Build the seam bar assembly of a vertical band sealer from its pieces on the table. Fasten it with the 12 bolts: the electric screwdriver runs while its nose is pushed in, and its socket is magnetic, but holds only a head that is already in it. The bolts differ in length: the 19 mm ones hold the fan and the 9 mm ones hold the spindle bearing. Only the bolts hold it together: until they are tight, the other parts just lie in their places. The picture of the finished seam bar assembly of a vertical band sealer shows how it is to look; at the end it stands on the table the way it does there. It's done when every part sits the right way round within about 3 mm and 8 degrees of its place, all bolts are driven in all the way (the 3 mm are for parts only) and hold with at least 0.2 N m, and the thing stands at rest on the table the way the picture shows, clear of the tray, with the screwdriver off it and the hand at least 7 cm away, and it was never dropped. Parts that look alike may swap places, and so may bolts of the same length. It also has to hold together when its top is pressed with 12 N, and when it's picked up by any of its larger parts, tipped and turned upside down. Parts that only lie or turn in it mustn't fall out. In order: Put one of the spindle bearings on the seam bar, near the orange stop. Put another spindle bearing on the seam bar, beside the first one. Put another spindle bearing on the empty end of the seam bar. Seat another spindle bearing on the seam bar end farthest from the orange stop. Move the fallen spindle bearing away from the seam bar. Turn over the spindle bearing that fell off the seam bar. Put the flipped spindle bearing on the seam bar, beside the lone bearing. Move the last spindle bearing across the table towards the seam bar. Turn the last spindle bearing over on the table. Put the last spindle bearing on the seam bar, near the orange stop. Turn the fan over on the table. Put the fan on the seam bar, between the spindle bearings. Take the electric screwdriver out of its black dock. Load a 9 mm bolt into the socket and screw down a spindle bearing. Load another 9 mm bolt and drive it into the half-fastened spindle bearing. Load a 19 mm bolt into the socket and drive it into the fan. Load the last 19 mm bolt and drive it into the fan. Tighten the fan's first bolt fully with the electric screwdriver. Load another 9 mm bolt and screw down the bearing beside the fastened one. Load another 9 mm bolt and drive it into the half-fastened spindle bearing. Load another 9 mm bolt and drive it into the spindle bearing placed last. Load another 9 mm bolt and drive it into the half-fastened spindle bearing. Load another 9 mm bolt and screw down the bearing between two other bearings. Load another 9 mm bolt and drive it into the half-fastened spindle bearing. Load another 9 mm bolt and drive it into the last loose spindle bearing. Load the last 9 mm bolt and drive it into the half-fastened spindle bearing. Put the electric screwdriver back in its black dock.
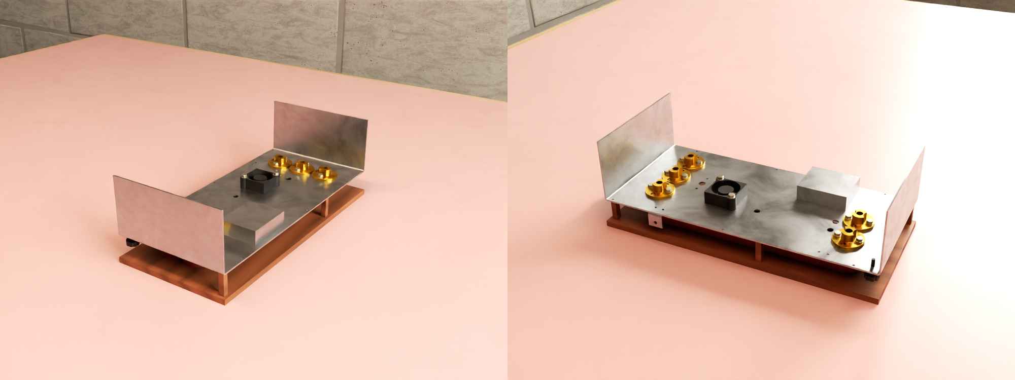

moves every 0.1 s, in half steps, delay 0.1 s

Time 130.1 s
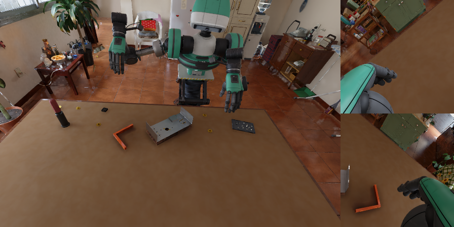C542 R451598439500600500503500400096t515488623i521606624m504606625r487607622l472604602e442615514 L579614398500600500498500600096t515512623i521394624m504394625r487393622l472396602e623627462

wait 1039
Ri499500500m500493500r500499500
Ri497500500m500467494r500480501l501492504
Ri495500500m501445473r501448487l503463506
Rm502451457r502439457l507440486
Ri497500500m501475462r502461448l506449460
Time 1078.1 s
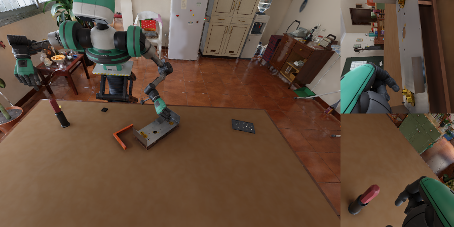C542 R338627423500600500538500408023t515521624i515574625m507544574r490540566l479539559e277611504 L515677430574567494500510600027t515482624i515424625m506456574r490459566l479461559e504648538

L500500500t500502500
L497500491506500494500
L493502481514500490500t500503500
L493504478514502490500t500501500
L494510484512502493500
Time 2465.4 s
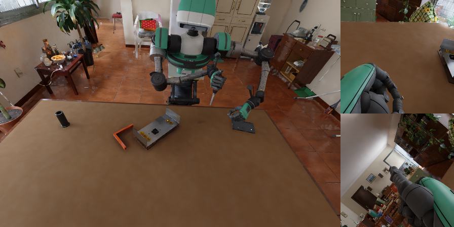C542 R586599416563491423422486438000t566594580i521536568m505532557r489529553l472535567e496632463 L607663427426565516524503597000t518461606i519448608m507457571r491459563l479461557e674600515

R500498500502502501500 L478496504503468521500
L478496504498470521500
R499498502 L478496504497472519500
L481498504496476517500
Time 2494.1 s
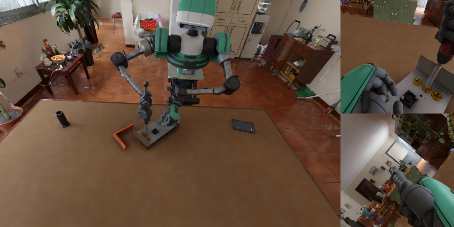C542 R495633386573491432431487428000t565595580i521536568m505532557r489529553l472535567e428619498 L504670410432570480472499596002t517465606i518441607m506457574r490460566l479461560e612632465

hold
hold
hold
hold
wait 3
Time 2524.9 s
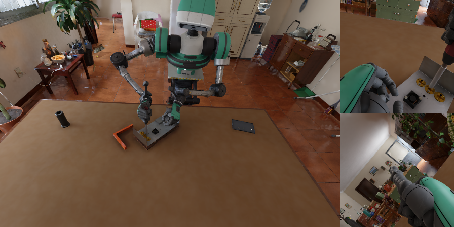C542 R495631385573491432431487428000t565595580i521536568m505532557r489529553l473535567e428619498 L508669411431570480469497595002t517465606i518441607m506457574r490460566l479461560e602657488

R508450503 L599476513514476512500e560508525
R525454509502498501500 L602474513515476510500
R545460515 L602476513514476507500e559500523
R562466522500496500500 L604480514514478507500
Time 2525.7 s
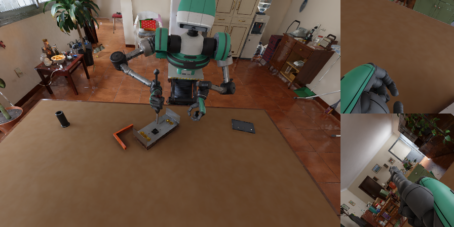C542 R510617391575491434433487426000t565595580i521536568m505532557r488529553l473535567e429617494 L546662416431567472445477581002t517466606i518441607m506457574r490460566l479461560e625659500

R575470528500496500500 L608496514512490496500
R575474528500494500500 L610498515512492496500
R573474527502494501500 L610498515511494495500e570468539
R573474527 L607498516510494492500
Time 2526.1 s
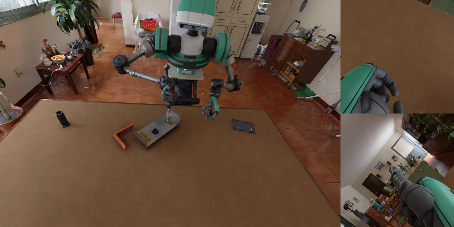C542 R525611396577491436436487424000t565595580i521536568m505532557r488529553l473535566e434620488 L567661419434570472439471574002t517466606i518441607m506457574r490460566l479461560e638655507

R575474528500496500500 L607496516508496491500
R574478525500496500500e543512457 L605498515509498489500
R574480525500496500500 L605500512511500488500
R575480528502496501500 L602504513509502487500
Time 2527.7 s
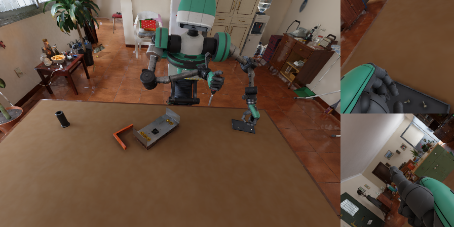C542 R588599419583492445445488418000t565595580i521536568m505532557r488529553l473535566e480630462 L646683431475596489439493579002t517466606i518441607m506457574r490460566l479461560e667627538

hold
R499498502
hold
hold
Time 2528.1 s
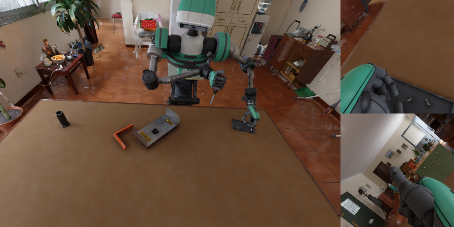C542 R589599420584491446445487417000t565595580i521536568m505532557r488529553l473535566e483630462 L647684431476596488439495579002t517466606i518441607m506457574r490460566l479461560e666627538

hold
R500498500
hold
hold
L500500500
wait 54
L497508498
L493522493498500499500
L491526492
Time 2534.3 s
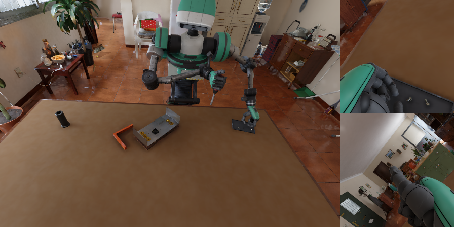C542 R589599420584491446445487417000t565595580i521536568m505532557r488529553l473535566e483630462 L646686431476597488439495579002t517466606i518441607m506457574r490460566l479461560e666628538

L490522493497500498500e496510492
L492514494
L492512494
L493508496498500499500
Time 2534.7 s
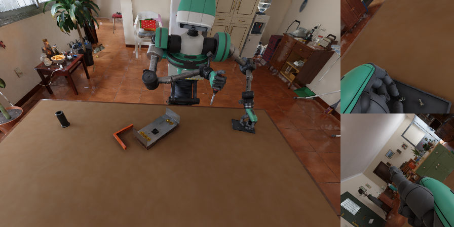C542 R589599420584491446445488417000t565595580i521536568m505532557r488529553l473535566e483630462 L645690429477597487439496579002t517466606i518441607m506457574r490460566l479461560e665630536

L497508498
hold
L500504500
hold
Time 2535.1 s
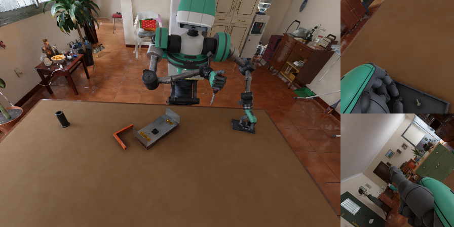C542 R589599420584491446445488417000t565595580i521536568m505532557r488529553l473535566e483630462 L644691428478597486439497579002t517466606i518441607m506457574r490460566l479461560e664631536

L500504500
hold
hold
Li499499501
Lt500500501
hold
Li499499502
hold
Li499498502
L500504500
L502506497
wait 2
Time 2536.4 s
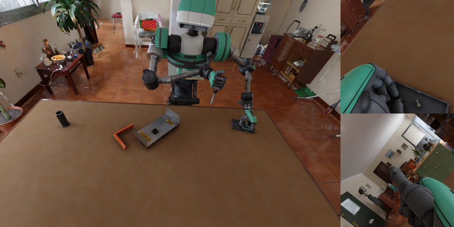C542 R589598420584491446445487417000t565595580i521536568m505532557r488529553l473535566e483630462 L644691428478597486439498579002t517466606i518441608m506457574r490460566l479461560e664632536

Li499499501
Lt500495500i500504500
Li501505500
hold
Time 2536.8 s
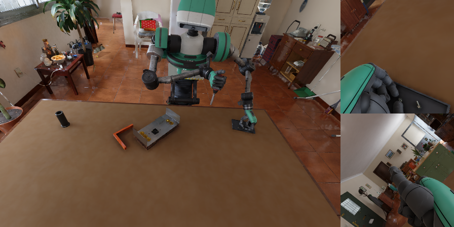C542 R589598420584491446445487417000t565595580i521536568m505532557r488529553l473535566e483630462 L644691428478597486439498579001t517466606i518441608m506457574r490460566l479461560e664632535

Li501504500
Lt500503500i500501500
Lt500501499i500502499m500500498r500499498l500499498
Lt500500499m500500497r500500497l501500497
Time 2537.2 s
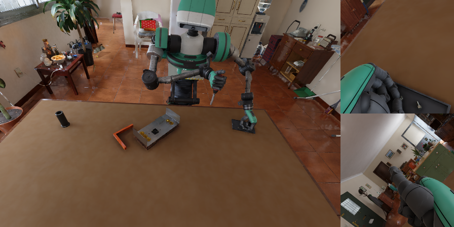C542 R589598420584491446445487417000t565595580i521536568m505532557r488529553l473535566e483630462 L644691428478597486439498579000t518461606i519447607m506457574r490460566l479461560e664632535

Lt500499500m500500497r500500497l501500497
Lm500500497r500500497l500500498
Lm500500497
L499500502r500499498l500499499
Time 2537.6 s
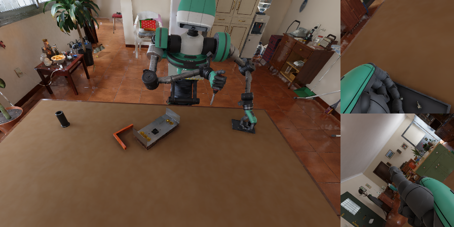C542 R589599420584491446445487417000t565595580i521536568m505532557r488529553l473535566e483630462 L644692428478597486439498579000t518462605i519448606m507457571r490460562l479461556e664632535

L499496502r500499499
L499492502
L499488502i500501500m500500501r500500501
L499484502l500500501
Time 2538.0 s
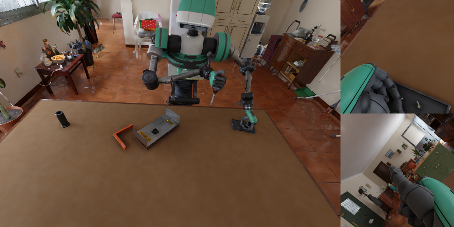C542 R589599420584491446445488417000t565595580i521536568m505532557r488529553l473535566e483630462 L644691428478597486439497579000t518462606i519448607m507457569r490459561l479460555e664632535

L502482501
L502486501m500500501
L500492500
Lr500500501
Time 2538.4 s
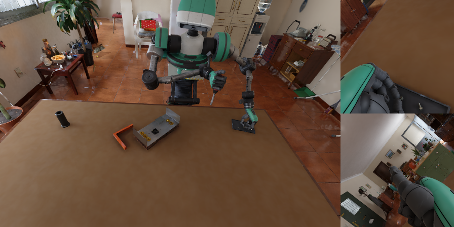C542 R589598420584491446445487417000t565595580i521536568m505532557r488529553l473535566e483630462 L645688428478597486439497579000t518462606i519448607m507457569r490459562l479460556e665630536

hold
hold
hold
hold
hold
hold
hold
hold
hold
hold
hold
hold
hold
hold
Ll500501501
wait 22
L497492501498500503500
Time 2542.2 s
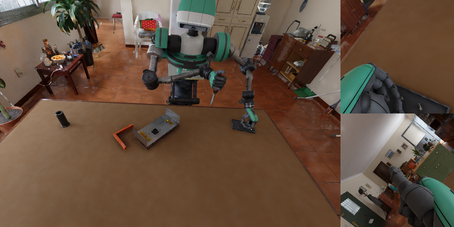C542 R589599420584491446445488417000t565595580i521536568m505532557r488529553l473535566e483630462 L644688428478597486439497579000t518462606i519448607m507457570r490459563l479461557e665630535

L489478502494502508500
R501498503500498500500e495492497 L477466502490504515500
R499498504 L462466503486504524500
R499498504501496503500 L450470503482506531500
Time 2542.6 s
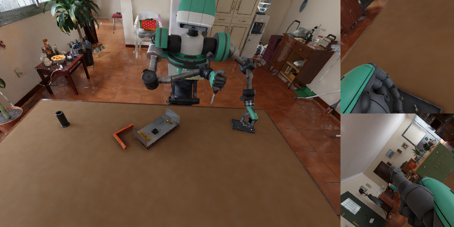C542 R589599420584491446446488417000t565595580i521536568m505532557r488529553l473535566e483629462 L642684428473595483440497580000t518462606i519448607m507457570r490459563l479461557e665630538

L446474502481506533500
L447474501480508534500
R500500500500498500500 L447472501480508534500e490508527
R499500502500496500500 L448472502480508534500
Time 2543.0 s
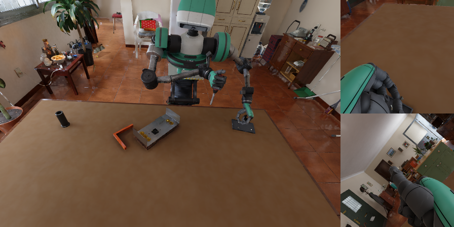C542 R589599420585492448447487416000t565595580i521536568m505532557r488529553l473535566e482629461 L630677427449582472446495584000t518462606i519448607m507457570r490459563l479461557e662633544

L447472501480506534500
R498496503502496501500 L444472501480506534500
R501498503 L442476500480508534500
R501498503 L442478500480508534500
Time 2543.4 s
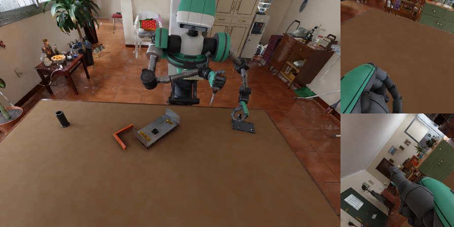C542 R589599421586492450449488415000t565595580i521536568m505532557r488529553l473535566e481629461 L618671427431563464451495587000t518461606i519448607m507457570r490459563l479461557e660635548

R502500501500498500500 L443480498480508534500
R502498501500496500500 L441480499480508534500
L438480500480508534500
R499498502499496502500 L437482501480506534500
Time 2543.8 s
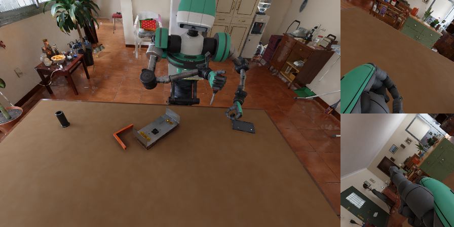C542 R590599421587491452451488414000t565595580i521536568m505532557r488529553l473535566e480629462 L606666427417540461457497590000t518461606i519448607m507457570r490459563l479461557e660635547

L435484500481506533500
L435484500481506533500
R501498503502498501500 L438484500481508533500
R501498503502496501500 L438486502480508534500
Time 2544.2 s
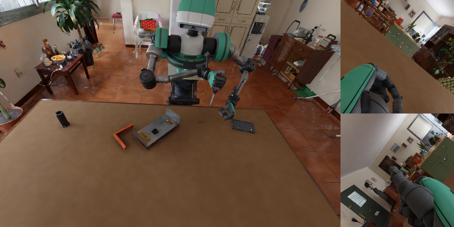C542 R590599421588491453452487413000t565595580i521536568m505532557r488529553l473535566e479629462 L592662426409514461461500592000t518461606i519448607m507457570r490459563l479461557e665630538

R501498503500496500500 L436486503480508534500
R500498500500496500500 L433486503481508536500
L436484503481508533500
R499502502 L446486502484506528500
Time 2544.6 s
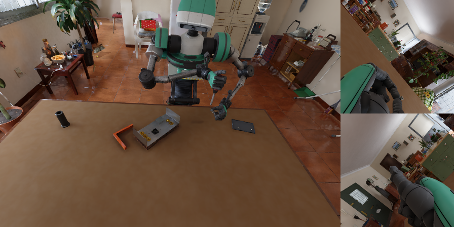C542 R590599422589491455455487412000t565595580i521536568m505532557r488529553l473535566e479629462 L579658426407486466465504594000t518461606i519448607m507457570r490459563l479461557e662637529

R501514503 L468492501
R501522503 L490496501497502505500
R502524501
R500522500
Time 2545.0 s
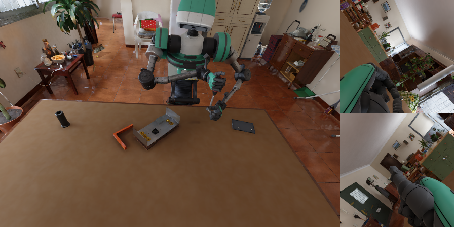C542 R590602422589491456455487412000t565595580i521536568m505532557r488529553l473535566e478630462 L574656427408475469467507594000t518461606i519448607m507457570r490459563l479461557e657643526

R500518500
R500514500
R500508500
R500504500e496494499
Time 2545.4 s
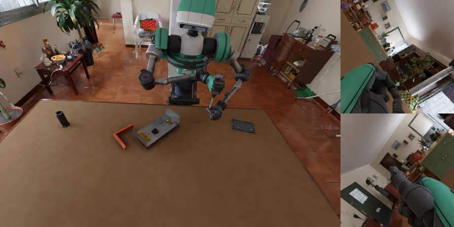C542 R590605422589491456455488412000t565595580i521536568m505532557r488529553l473535566e478632464 L574657427408476469467507594000t518461606i519448607m507457570r490459563l479461557e657643526

hold
R499498502
hold
hold
